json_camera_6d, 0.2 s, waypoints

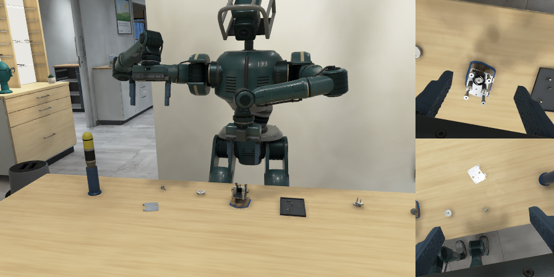R -196 -123 1156, -2 100 3, -98 -3 19, 110. L 120 72 1151, 3 96 28, 96 6 -29, 80. Base. Camera 530, -3 -96 -28
{"right": {"position": [-0.196, -0.123, 1.156], "rotation": [-0.190, 0.021, -0.982, -0.981, -0.029, 0.190], "gripper": 0.110}, "left": {"position": [0.120, 0.072, 1.151], "rotation": [0.292, -0.279, 0.915, 0.956, 0.060, -0.287], "gripper": 0.080}, "base": [0.000, 0.000, 0.000]}

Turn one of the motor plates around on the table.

{"right": {"position": [-0.196, -0.123, 1.156], "rotation": [-0.190, 0.021, -0.982, -0.981, -0.029, 0.190], "gripper": 0.110}, "left": {"position": [0.118, 0.083, 1.144], "rotation": [0.299, -0.278, 0.913, 0.954, 0.062, -0.294], "gripper": 0.075}, "base": [0.000, 0.000, 0.000]}
